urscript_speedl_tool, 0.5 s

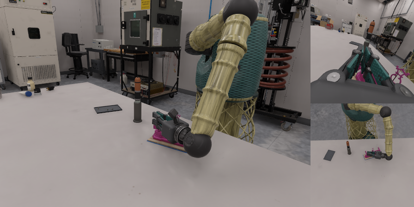R 18 317 753, -53 1 85, 85 2 53, 6. Camera 429, 1 32 95, 100 -3 0

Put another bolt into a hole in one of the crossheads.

speedl(in_tool([-0.005, 0.000, 0.000, 0.00, 0.00, 0.00]), a=5)
rq_move(241)
